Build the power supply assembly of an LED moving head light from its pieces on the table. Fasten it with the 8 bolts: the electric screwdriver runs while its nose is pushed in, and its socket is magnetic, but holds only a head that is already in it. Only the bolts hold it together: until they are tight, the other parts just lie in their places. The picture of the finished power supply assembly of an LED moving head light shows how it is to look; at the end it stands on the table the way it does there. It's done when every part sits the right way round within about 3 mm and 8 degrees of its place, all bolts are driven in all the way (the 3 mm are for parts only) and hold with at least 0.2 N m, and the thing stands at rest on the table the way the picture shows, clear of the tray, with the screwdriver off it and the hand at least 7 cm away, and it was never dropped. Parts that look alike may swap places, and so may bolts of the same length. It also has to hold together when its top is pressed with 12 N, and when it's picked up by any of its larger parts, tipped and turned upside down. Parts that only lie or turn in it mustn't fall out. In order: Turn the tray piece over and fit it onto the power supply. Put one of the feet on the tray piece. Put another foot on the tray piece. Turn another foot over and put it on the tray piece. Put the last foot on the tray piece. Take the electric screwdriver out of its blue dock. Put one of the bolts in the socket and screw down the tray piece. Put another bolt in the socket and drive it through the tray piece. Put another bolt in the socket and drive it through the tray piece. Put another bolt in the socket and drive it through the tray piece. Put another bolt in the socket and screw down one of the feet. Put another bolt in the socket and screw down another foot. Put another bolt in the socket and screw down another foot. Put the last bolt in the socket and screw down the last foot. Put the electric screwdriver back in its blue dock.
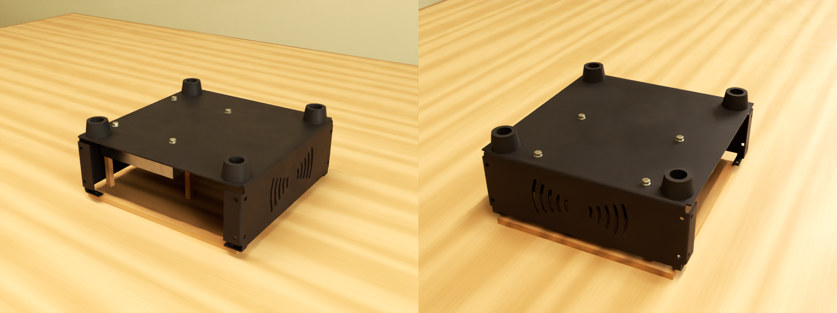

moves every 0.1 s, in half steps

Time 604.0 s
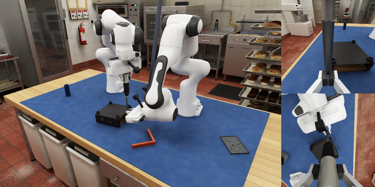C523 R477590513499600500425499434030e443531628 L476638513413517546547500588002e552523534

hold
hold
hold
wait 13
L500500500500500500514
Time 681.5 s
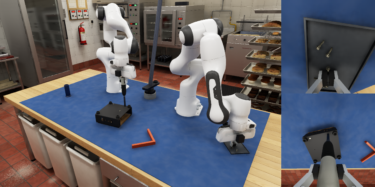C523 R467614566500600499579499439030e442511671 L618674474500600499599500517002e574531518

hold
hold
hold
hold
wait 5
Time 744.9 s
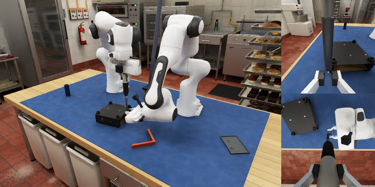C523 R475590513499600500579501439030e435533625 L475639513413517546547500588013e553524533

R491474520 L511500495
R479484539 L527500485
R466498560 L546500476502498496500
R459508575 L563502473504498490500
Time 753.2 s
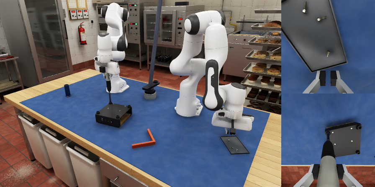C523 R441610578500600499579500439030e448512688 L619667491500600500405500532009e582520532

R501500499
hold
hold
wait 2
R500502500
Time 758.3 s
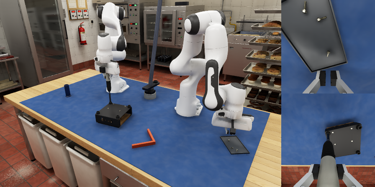C523 R441611578500600500579500439030e441511687 L619667491500600500405500532009e582520532

hold
R500506503
R500508503
hold
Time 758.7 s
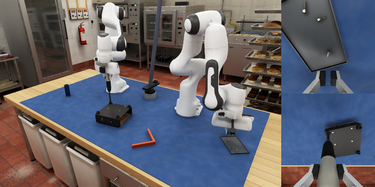C523 R441611578500600499579500439030e441511687 L619667491500600500405500532009e582520532

hold
hold
hold
hold
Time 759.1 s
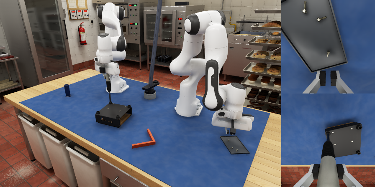C523 R441611578500600499579500439030e441511687 L619667491500600500405500532009e582520532

hold
R500508503
hold
R499508501
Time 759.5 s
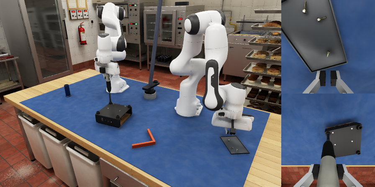C523 R441611578500600499579500439030e441511687 L619667491500600500405500532009e582520532

R499508501
R499510501
hold
hold
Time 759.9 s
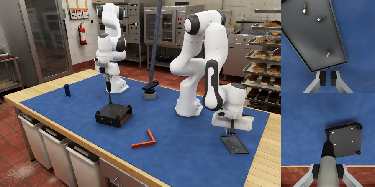C523 R441612578500600499579499439030e441511687 L619667491500600500405500532009e582520532

hold
hold
hold
R500510503
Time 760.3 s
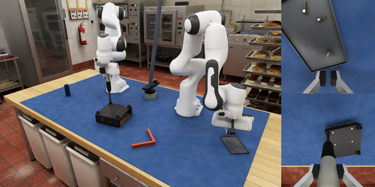C523 R441612578500600499579500439030e441511687 L619667491500600500405500532009e582520532

hold
hold
hold
hold
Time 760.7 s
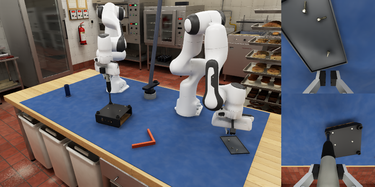C523 R441612578500600499579500439030e441511687 L619667491500600500405500532009e582520532

hold
hold
R499510501
hold
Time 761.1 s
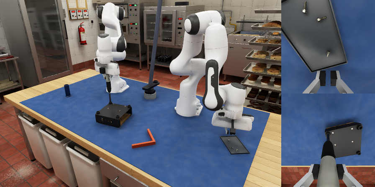C523 R441612578500600499579500439030e441511687 L619667491500600500405500532009e582520532

hold
hold
hold
hold
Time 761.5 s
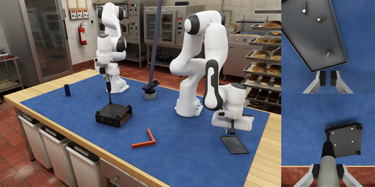C523 R441612578500600499579499439030e441511686 L619667491500600500405500532009e582520532

L500502500
L499506496500508500500
L499510490500516500500
L498514486500522500500
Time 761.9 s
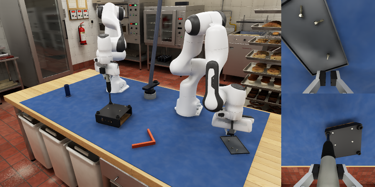C523 R441612578500600499579499439030e441511686 L619668489500600500408500539009e583521531

L496516484500524500500
R500510503 L496520487500520500500
L497520491500514500500
L499516496
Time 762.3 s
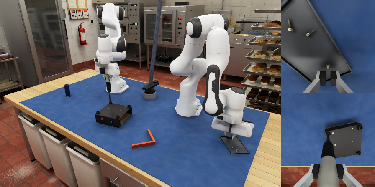C523 R441612578500600499579499439030e441511686 L618672487500600500414500551009e584524526

L500512497
L499508499
L500506500
L500504500
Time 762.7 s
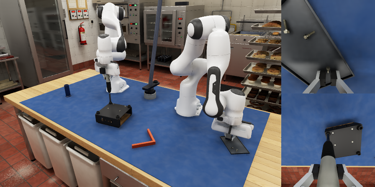C523 R441612578500600499580500440030e441511686 L618674487500600500414500551009e585526525

hold
hold
L501500499
hold
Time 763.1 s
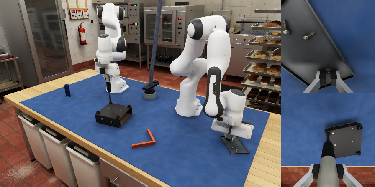C523 R441612578500600499579499439030e441511686 L618674486500600500414500551009e585526524

L501502501500500500491
hold
hold
L500500500
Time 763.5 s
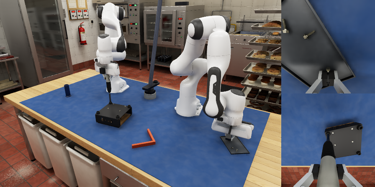C523 R441612578500600499579499439030e441511686 L618675487500600500414500551002e586526524

hold
hold
hold
hold
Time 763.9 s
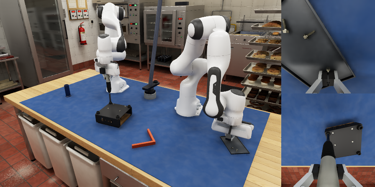C523 R441612578500600499579499439030e441511686 L618675487500600500414500551002e586526524

hold
hold
hold
hold
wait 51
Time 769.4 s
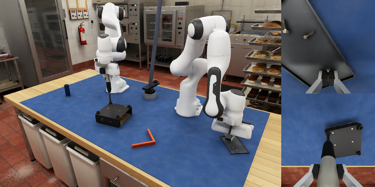C523 R441612578500600499579499439030e441511686 L618675487500600500414500551002e586526524

hold
hold
hold
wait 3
L500496500
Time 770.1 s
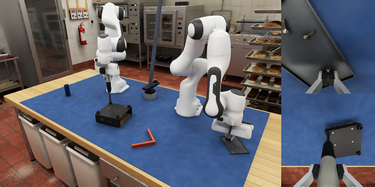C523 R441612578500600499579499439030e441511686 L618675487500600500414500551002e586526524

L496484501
L486474502503504503500
L459474506505514511500
R499502501 L433478511508522517500
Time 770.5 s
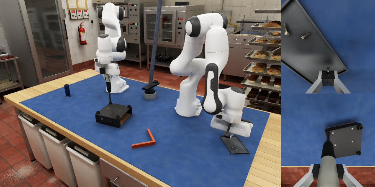C523 R441612578500600499579500439030e441511686 L614670487497600502416496555002e583522529

R500488503 L413478516509526521500
R500474500 L405478519511530526500
R503460494 L399478519509530530500
R505452485 L398476517508530531500
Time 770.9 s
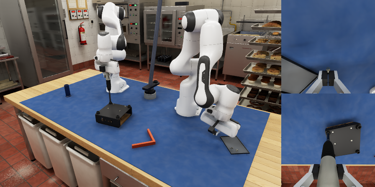C523 R441608578499600500579500439030e441511688 L595666491481598510432479570002e580518538

R513458468 L399474516506530533500
R519468457 L402476516505528531500
R522476448 L402478516503528533500
R523478445 L401480517502528534500
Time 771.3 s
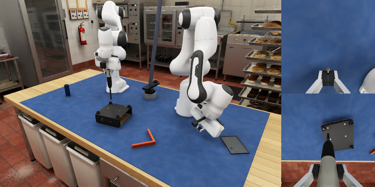C523 R445601569499600500579501439030e440510683 L574661494463591519454464581002e577515543

R524482444 L402478516502528534500
R525480443 L403478515501526535500
R525480443 L405478516499524537500
R523478443 L406478518498524535500
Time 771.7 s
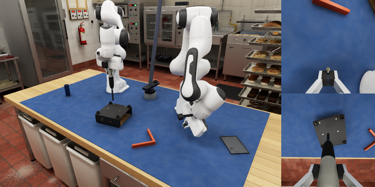C523 R450597557499600500579501439030e439511672 L554657498447580528481456588002e575515545

R521480444 L405476516496522537500
R523480443 L403474515495522538500
R525478443 L402476516495520538500
R525476443 L402476516493518539500
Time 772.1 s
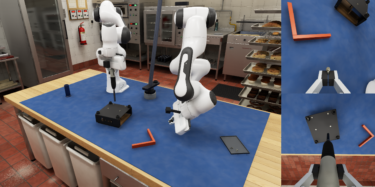C523 R455592545499600500579501439030e437513661 L534652501434566535507459591002e571515544

R524478444 L399476516493518539500
R524478444 L401476515491516539500
R524480444 L401478517491514539500
R524480444 L402476519491514539500
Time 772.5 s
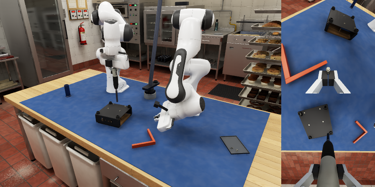C523 R460588533499600500579501439030e436517650 L513647504423549541529470591002e567517540

R524482444 L402476522491512539500
R525482445497502500500 L403474520489510541500
R532486450 L403474518488508542500
R538488453 L405476516489506538500
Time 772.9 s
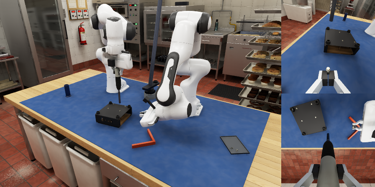C523 R466585522499600499579500438030e437523639 L493641509416529545543488589002e562520535

R543494459 L416482516492504530500
R545498466 L429488518495502521500
R539502474 L449494516498500513500
R530502482 L467498512
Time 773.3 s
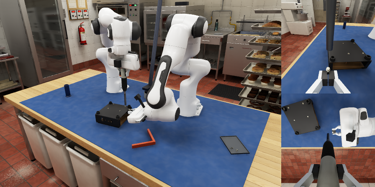C523 R475584515499600499579500438030e439529630 L478638512413517546547499588002e558523531

R514500492 L484500507499500501500
hold
R499496499500500500500
hold
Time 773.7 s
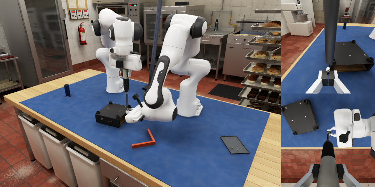C523 R476584513499600499579500438030e440530629 L476638513413517546547500588002e557524531

hold
hold
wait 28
R500506500
R499514499
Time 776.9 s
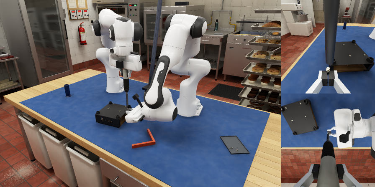C523 R476585513499600499579500438030e440530628 L476638513413517546547500588002e557524531

R497520497
R496518498
R497516500
R500512500
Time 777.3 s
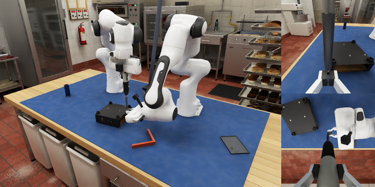C523 R476589513499600499579500438030e440531628 L476638513413517546547500588002e557524531

R500508500
R500508500 L500498500
R500506500500510500500
R500502497500524500500
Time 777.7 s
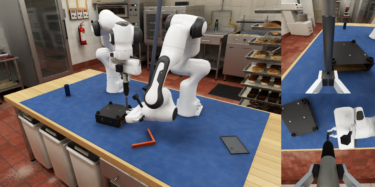C523 R476590513499600499575500434030e440531628 L476639513413517546547500588002e557524531

R501502499500534500500
R503504500499536501500
R503502503499536501500
R498502504500536500500
